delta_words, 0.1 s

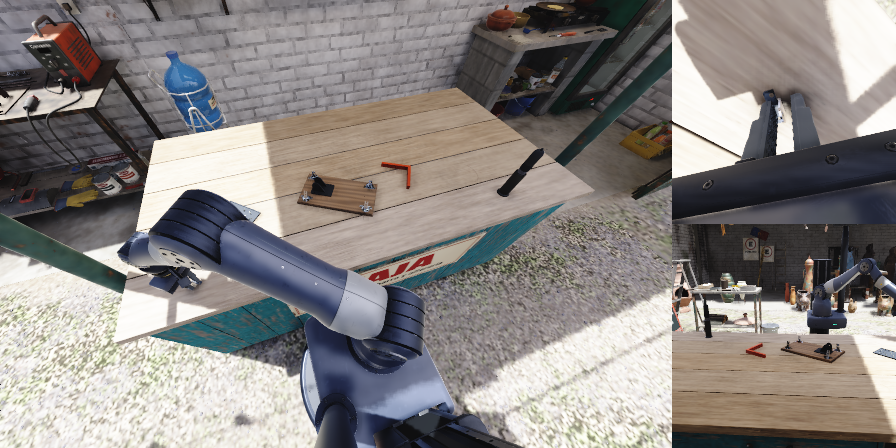R -456 694 251, 0 100 0, -29 0 -96, 16. Base. Camera 1469, 0 82 57, 100 0 0

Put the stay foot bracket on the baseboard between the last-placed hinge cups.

R down 1 B500500500
